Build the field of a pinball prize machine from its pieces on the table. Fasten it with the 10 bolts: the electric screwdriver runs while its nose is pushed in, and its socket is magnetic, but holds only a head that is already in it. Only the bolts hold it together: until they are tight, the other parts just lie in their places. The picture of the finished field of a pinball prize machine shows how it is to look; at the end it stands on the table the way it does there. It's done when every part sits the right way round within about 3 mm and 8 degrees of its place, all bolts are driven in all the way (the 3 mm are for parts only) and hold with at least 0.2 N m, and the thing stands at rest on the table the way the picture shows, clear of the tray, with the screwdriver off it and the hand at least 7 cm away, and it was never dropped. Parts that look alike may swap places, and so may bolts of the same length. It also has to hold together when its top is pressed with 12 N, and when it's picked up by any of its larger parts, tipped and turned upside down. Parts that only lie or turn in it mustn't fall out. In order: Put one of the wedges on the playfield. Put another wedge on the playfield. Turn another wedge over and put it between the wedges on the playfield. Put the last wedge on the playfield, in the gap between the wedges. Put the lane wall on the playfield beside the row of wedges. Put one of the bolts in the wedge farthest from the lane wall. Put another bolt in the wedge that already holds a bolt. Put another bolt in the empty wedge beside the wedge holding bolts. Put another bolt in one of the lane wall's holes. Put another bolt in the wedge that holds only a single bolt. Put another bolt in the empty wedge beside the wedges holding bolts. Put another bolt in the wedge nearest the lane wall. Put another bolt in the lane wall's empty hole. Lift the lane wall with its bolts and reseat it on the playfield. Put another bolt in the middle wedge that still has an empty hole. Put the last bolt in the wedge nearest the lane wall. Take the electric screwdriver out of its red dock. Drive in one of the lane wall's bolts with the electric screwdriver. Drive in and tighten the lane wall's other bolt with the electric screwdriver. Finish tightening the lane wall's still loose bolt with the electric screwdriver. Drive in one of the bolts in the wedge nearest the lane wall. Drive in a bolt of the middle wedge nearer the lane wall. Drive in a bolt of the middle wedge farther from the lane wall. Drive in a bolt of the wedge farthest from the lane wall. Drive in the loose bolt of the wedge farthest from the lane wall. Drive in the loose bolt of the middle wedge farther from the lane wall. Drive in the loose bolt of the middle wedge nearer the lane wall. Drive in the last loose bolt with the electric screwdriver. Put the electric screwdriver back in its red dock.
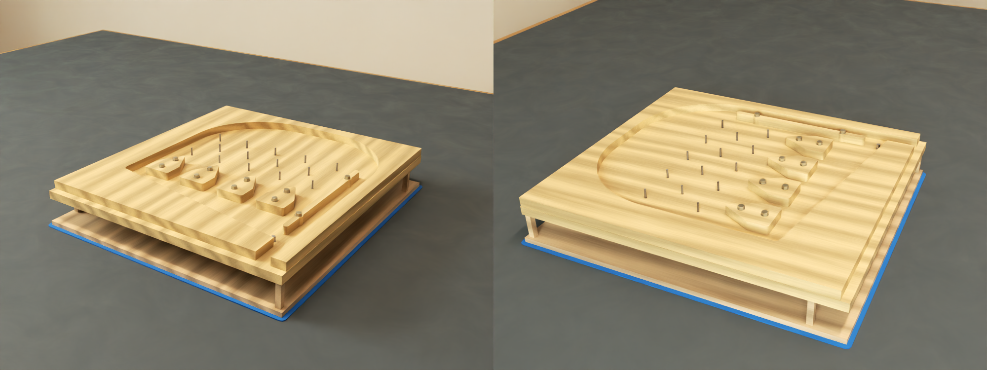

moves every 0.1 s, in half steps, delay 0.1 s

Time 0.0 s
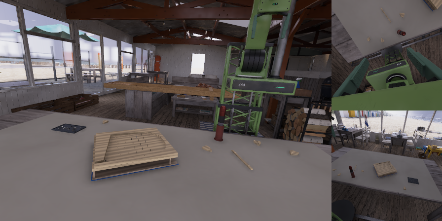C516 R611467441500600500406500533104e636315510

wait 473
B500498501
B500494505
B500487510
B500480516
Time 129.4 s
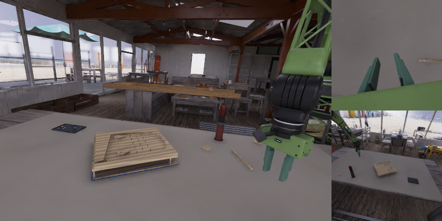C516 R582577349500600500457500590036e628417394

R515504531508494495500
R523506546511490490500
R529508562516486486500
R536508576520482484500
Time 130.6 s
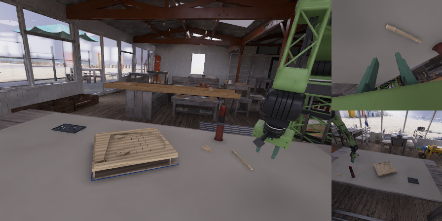C516 R604583394522589541425488566043e624419398

R542508589524480482500
R542508589525478480500
R542508589525478480500
R542510589524478482500
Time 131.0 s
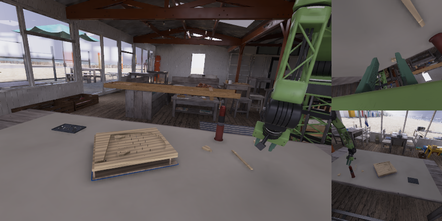C516 R613584413525577558415489551043e622423398

R542508589524478482500
R542508589524478482500
R540508585521480483500
R537506579520482484500
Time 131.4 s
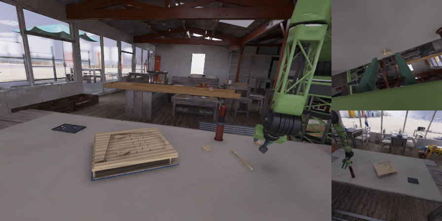C516 R622586432524563574407494536043e619430396

R532506568519484486500
R525506554515486488500
R518504538510490492500
R511500519
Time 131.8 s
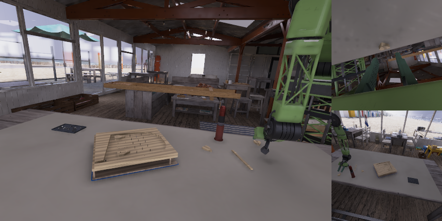C516 R629587445521552583403500525043e617438395

R502500504
hold
hold
hold
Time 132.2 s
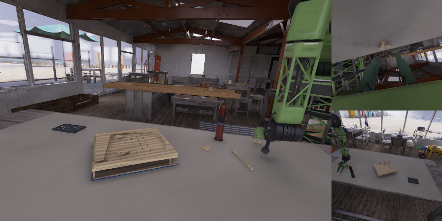C516 R629588447520551584403500524043e617439395

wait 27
R501504506
R502510511503500499500
R505516518
R506522523
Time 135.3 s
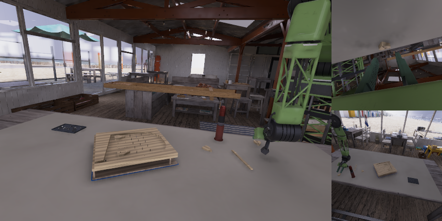C516 R630588448521550584403500524043e616441395

R506522523
R504522517
R502518508
R502514504500500500460
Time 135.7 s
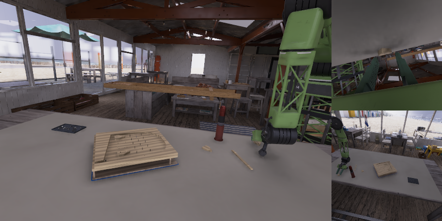C516 R631593452521550584403500524043e613446396

R502510501500500500460
R500504500500500500464
R500502500
hold
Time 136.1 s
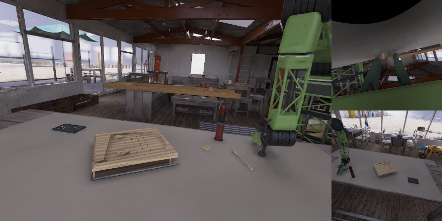C516 R631595453521550584403500524031e613448396

hold
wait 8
R498496499499502502500
R494490498500504504500
R486484496499508509500
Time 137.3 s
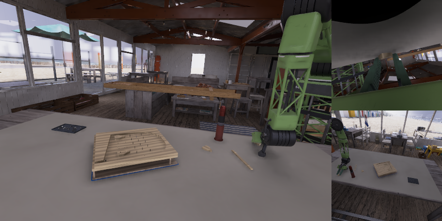C516 R631595452521550584403499524031e613447396

R478482493497512512500
R469480492496516517500
R462480492498520522500
R457486489496524524500
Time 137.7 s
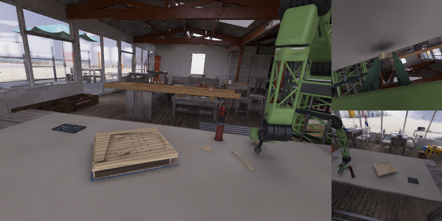C516 R626591451523553581406491533031e612441400

R454490487495524526500
R453492488497524527500
R453494488497526527500
R453496488496526528500
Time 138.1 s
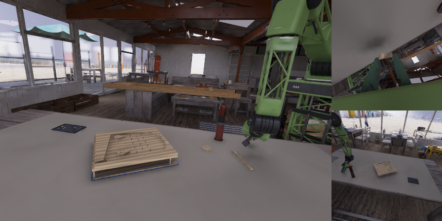C516 R617588449527560576416476549031e608435407

R451496487494526527500
R452498486494524527500
R451498487496524528500
R453498488497524527500
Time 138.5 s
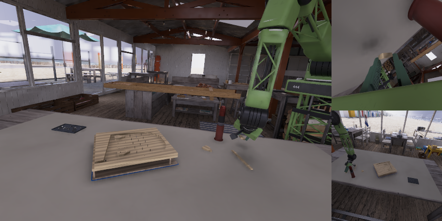C516 R606588446528568568434462565031e606430414

R453498488495526526500
R453500488494526527500
R453500488496524528500
R451500487496524528500
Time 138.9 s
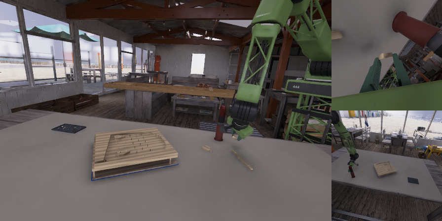C516 R596587443526575561456453576031e604427420

R451500487496524528500
R451500487494524527500
R451502487494526527500
R451502487496526528500
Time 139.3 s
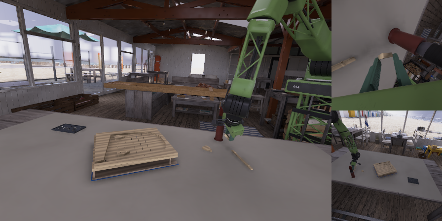C516 R586587440521581554480449584031e603425423

R450502489497524527500
R451502487497524527500
R453502488496526528500
R451502487496524528500
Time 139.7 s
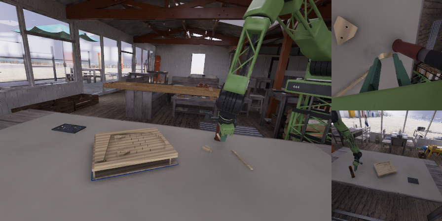C516 R575588438514586549507450586031e601424426

R449502486494524527500
R450504489494524527500
R452504490496526528500
R451504487496526528500
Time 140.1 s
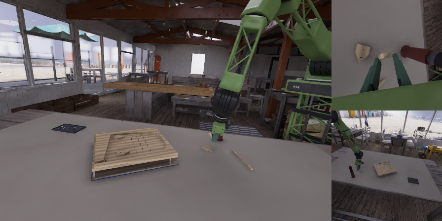C516 R564588435505590544532457584031e600424428

R451506487496524528500
R450506489496524528500
R450506489497524527500
R450508489497524527500
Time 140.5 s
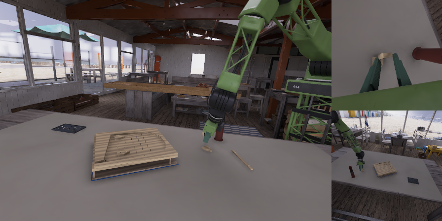C516 R554589433494591541555468577031e599426429

R451508487496524528500
R451510487496526528500
R453512488494524527500
R454514489495522526500
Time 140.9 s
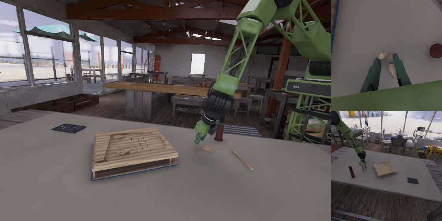C516 R543591430485590541574483565031e598430428

R462516492498520522500
R469516492498516518500
R477514495499510513500
R487506499
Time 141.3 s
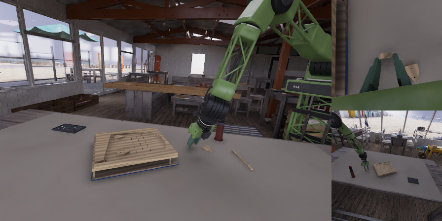C516 R535594428477588541584497554031e597435427

R496504500499502502500
hold
hold
hold
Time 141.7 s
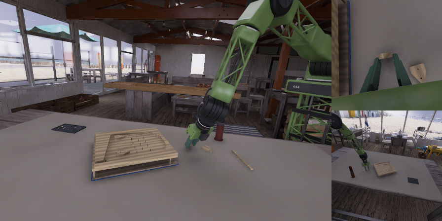C516 R533595428475588541586500552031e596437426

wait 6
R500502500502500501500
R500504500
R500506500
R500506500
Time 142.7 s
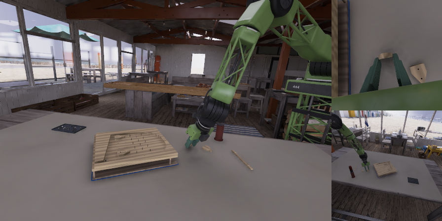C516 R533596428475587542586500552031e596437426

R500508500
hold
R500502500
hold
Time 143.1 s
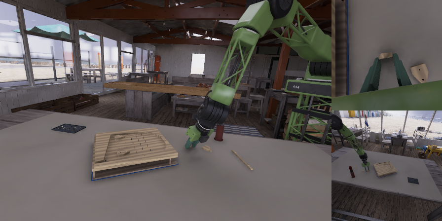C516 R533597428475587542586500552031e596439426

hold
hold
hold
hold
R500502500
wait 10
R500500500502500501514
R500500500502500501511
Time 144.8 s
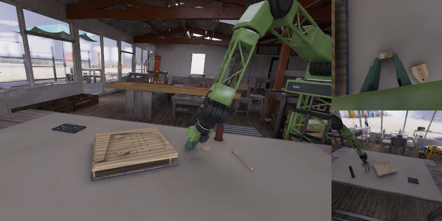C516 R533597428475587542586500552031e596439426

hold
hold
R500498500498500499500
R500494500
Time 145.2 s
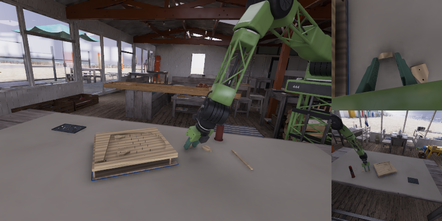C516 R533597428474587543586500552042e596439425

R500492500494500498500
R500492500487500494500
R500494500480500487500
R500498500473500483500
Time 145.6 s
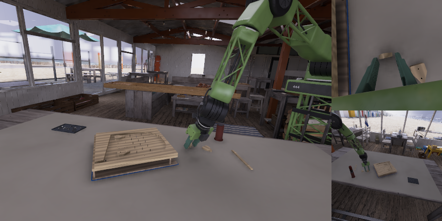C516 R533596428476589538586501552042e596436428

R501500498467500481522
R500498500467500481500
R500498500467500481500
R501502498468498479500
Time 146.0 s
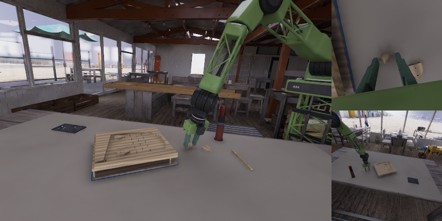C516 R533595428488597519586501552042e592432438

R500500500465500480500
R499500497465500480500
R499500497465500480500
R502500497465500480500
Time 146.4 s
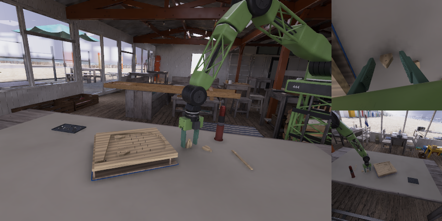C516 R533595428502600496586500552063e588432450

R502498497465500480500
R501498498465500480500
R501498498465500480500
R501498498466500478500
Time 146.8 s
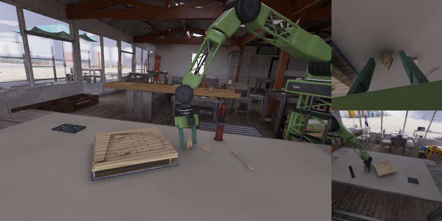C516 R534595427516595473586501552064e583436460

R499496497466500478500
R501496498465500480500
R503498499465500480500
R501496498465500480500
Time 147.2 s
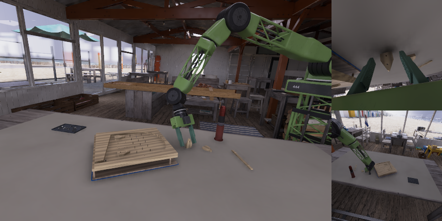C516 R534594427529583452586500552064e579445470

R501498498465500480482
R500496500465500480500
R502496501468500479500
R501496498471500482500
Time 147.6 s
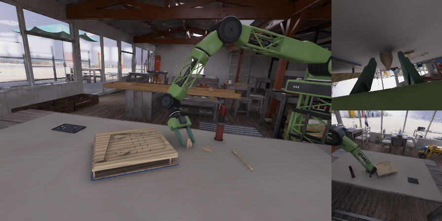C516 R534593427539565434586501552049e575458478

R501496498480500487500
R503500499490500493500
hold
hold
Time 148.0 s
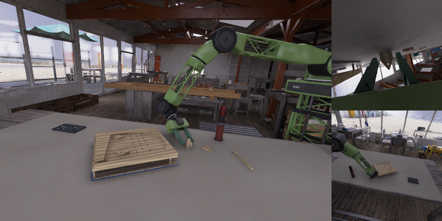C516 R534593427544551426586500552046e573466482

R500500500
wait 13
R500500500500500500495
R500502500
R501506498
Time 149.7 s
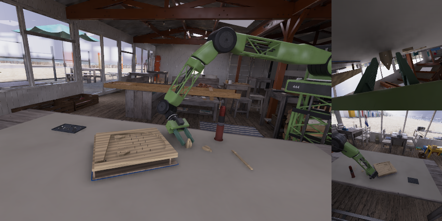C516 R534593427544551426586500551046e573467482

R500510496
R500512496500500500460
R501510498
hold
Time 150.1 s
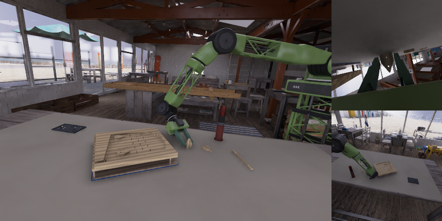C516 R534595426544551426586500552032e573468482

hold
R500504500500500500500
hold
hold
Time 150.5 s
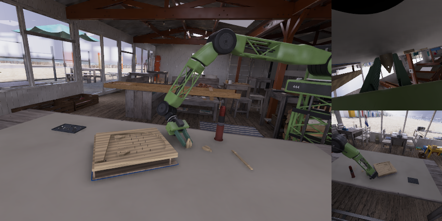C516 R534595426545550426586500551031e573469482

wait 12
R500496500
R498486499501498503500
R492472497501496506500
R485462497503494509500
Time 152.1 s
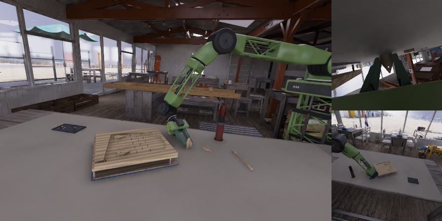C516 R534593426545550426586501552031e573467482

R473456497506490516500
R464456493509486520500
R456464491508484524500
R451470492510482528500
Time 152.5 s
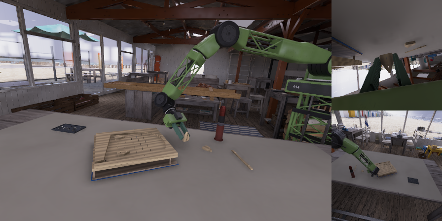C516 R529585425544558431581507558031e574459479

R449476493511480531500
R449480491511480531500
R447486490511480531500
R446488491511480531500
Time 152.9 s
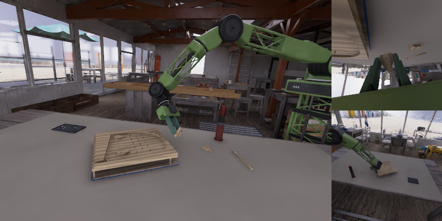C516 R518579423539571442569519570031e576454475

R446488491511480531500
R446490491511480531500
R447492490512480529500
R446494491512482529500
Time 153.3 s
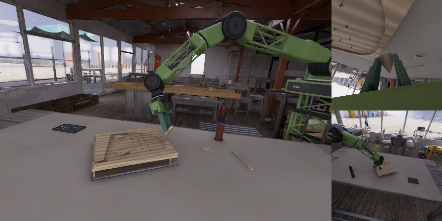C516 R507576422530583453553526581031e577453470

R446494491511482531500
R446494491511480531500
R447496490511480531500
R446498491511480531500
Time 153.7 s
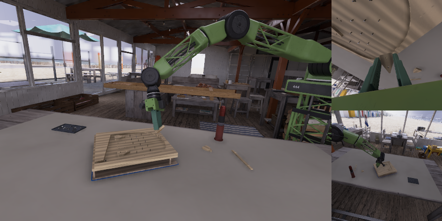C516 R495575420517592464534529589031e578453465

R446498491511480531500
R446500491511480531500
R447502490511480531500
R444502490511480531500
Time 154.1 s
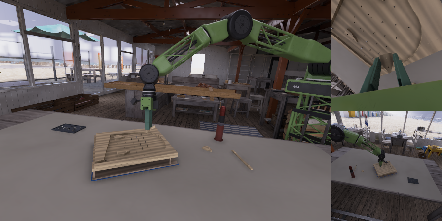C516 R483574418501596473514527595031e579454460

R444502490511480531500
R446504491511480531500
R446506491510480533500
R446510491510480533500
